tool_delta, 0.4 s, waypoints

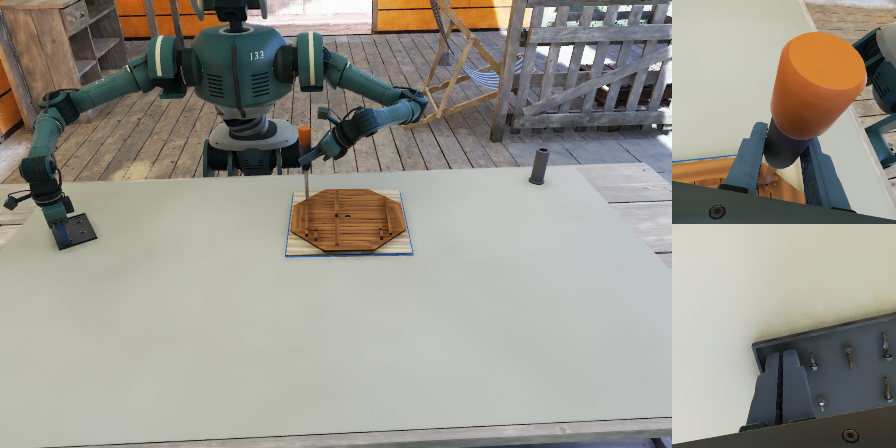R -728 778 1112, 1 100 0, -56 0 83, 2. L -92 634 1285, -77 59 24, 30 0 95, 29. Base. Camera 793, -1 55 83, 100 1 0

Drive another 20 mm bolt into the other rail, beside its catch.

R500500500500500500498 L497500503500499500471 B500500500
